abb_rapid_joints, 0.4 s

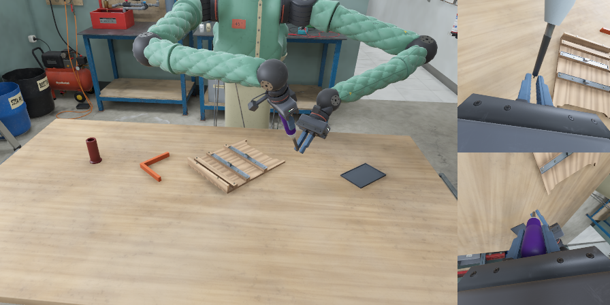R joints 83 13 -85 77 -70 85 -57, 790 173 261, -37 31 -88, -83 -53 17, 33. L joints 64 65 -87 121 47 -35 -148, 719 231 122, 55 -46 -70, -64 -77 1, 12. Torso joints 712. Base. Camera 1798 81 760, -85 -9 -53, -10 99 0
T_ROB_R: MoveAbsJ [82.8,12.9,-84.5,77.2,-69.7,85.2,-57.1], vmax, fine, tool0;
T_ROB_R: g_MoveTo 33.2;
T_ROB_L: MoveAbsJ [64.0,65.1,-87.0,121.0,46.5,-35.2,-148.2], vmax, fine, tool0;
T_ROB_L: g_MoveTo 11.8;
Set_torso [712.3];
Set_base [0.0,0.0,0.0];

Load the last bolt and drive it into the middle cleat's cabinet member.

T_ROB_R: MoveAbsJ [83.0,13.2,-84.4,77.5,-69.7,85.2,-57.0], vmax, fine, tool0;
T_ROB_R: g_MoveTo 0.0;
T_ROB_L: MoveAbsJ [65.3,66.5,-87.4,122.4,48.8,-36.6,-149.5], vmax, fine, tool0;
